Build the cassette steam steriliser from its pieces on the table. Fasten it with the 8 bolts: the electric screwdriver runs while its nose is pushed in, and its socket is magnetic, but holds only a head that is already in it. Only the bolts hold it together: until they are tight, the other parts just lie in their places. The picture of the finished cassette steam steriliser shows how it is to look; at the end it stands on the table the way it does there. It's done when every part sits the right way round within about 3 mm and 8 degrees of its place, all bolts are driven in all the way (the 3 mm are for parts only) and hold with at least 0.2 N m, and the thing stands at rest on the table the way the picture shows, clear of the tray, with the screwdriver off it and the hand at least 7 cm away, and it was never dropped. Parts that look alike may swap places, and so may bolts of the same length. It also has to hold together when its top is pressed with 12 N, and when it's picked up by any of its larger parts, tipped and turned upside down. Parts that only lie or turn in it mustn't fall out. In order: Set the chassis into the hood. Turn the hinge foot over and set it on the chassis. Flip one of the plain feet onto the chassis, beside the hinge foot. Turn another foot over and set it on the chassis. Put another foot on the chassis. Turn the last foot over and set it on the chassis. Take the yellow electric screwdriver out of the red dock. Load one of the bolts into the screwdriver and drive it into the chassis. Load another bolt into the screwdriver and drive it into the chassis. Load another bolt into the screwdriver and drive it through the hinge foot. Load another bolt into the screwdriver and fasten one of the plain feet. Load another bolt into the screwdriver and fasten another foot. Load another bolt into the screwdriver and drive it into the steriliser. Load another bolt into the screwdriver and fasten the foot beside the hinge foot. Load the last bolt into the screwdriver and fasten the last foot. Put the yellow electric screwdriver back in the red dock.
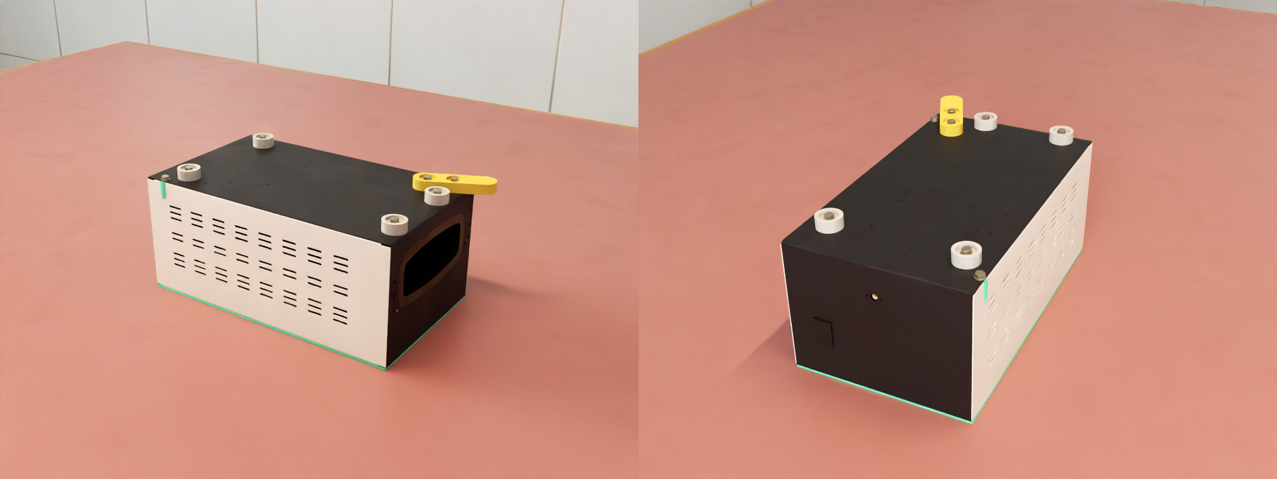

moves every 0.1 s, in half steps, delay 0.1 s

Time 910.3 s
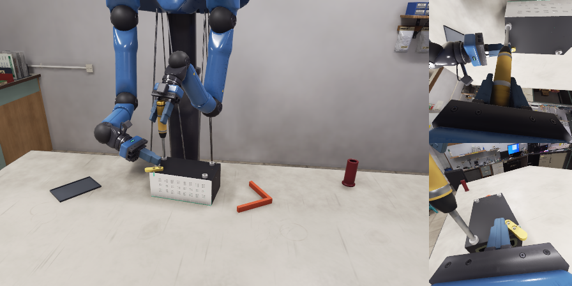C523 R455623495589530465464499407000e402599595 L454590505472577443590500457034e498600589

hold
hold
L500508498
hold
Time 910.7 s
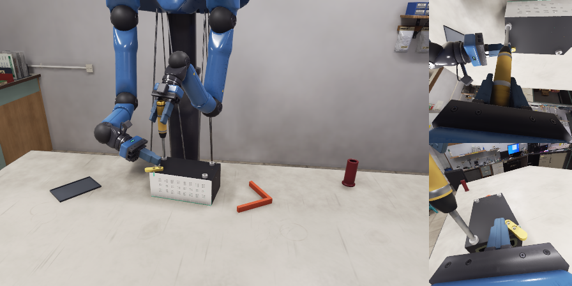C523 R455623495589530465464499407000e402599595 L454590505472577443590500457034e498600589

hold
hold
hold
L500508498
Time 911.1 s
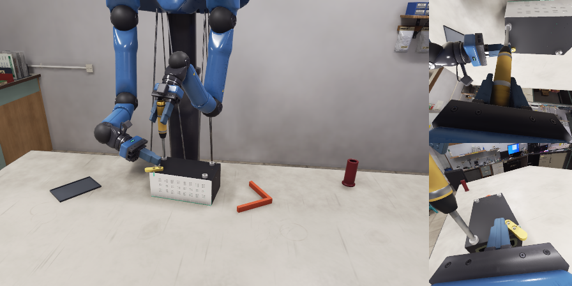C523 R455623495589530465464499407000e402599595 L454590505472577443590500457034e498600589

hold
hold
hold
hold
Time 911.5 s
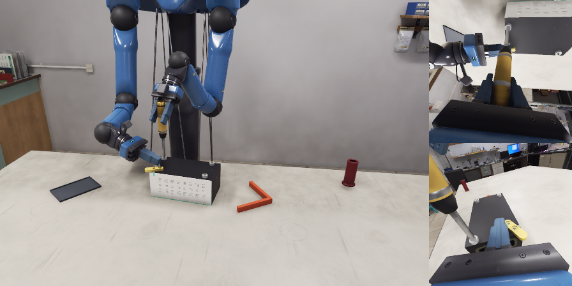C523 R455623495589530465464499407000e402599595 L454590505473577443590500457034e498600589

hold
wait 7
L498502498
L498496498
L500490498
